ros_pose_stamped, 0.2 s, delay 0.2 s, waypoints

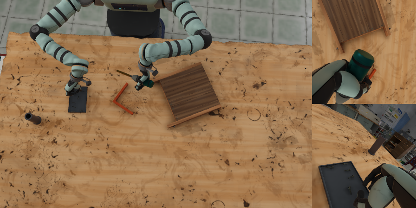R 629 -272 35, 17 11 -98, 51 -86 -1, 5, tips 15 26 90, 15 52 91, 6 36 62. L 642 75 227, 73 -54 -43, 28 -33 90, 0, tips 13 -40 101, 19 -44 104, 4 -36 100. Base. Camera 1035 175 1466, -25 -1 -97, -5 100 1
right_pose: {position: {x: 0.6291, y: -0.2718, z: 0.0352}, orientation: {x: -0.960, y: -0.260, z: -0.098, w: 0.029}}
right_gripper: {position: 0.0052}
right_thumb: {thumb_x: 0.0148, thumb_y: 0.0265, thumb_z: 0.0903}
right_index: {index_x: 0.0150, index_y: 0.0524, index_z: 0.0914}
right_middle: {middle_x: 0.0057, middle_y: 0.0362, middle_z: 0.0618}
left_pose: {position: {x: 0.6421, y: 0.0753, z: 0.2270}, orientation: {x: 0.772, y: 0.342, z: 0.265, w: 0.465}}
left_gripper: {position: 0.0000}
left_thumb: {thumb_x: 0.0132, thumb_y: -0.0402, thumb_z: 0.1011}
left_index: {index_x: 0.0191, index_y: -0.0437, index_z: 0.1040}
left_middle: {middle_x: 0.0043, middle_y: -0.0361, middle_z: 0.1000}
base: {forward: 0.0000, left: 0.0000, turn_left: 0.000}

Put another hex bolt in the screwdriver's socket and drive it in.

right_pose: {position: {x: 0.6393, y: -0.2661, z: 0.0158}, orientation: {x: -0.942, y: -0.318, z: -0.099, w: 0.035}}
right_gripper: {position: 0.0054}
right_thumb: {thumb_x: 0.0148, thumb_y: 0.0255, thumb_z: 0.0903}
right_index: {index_x: 0.0149, index_y: 0.0524, index_z: 0.0914}
right_middle: {middle_x: 0.0056, middle_y: 0.0364, middle_z: 0.0616}
left_pose: {position: {x: 0.6427, y: 0.0765, z: 0.2278}, orientation: {x: 0.774, y: 0.340, z: 0.267, w: 0.462}}
left_thumb: {thumb_x: 0.0112, thumb_y: -0.0532, thumb_z: 0.0951}
left_index: {index_x: 0.0160, index_y: -0.0285, index_z: 0.0963}
left_middle: {middle_x: 0.0042, middle_y: -0.0322, middle_z: 0.0976}
base: {forward: 0.0000, left: 0.0002, turn_left: 0.000}
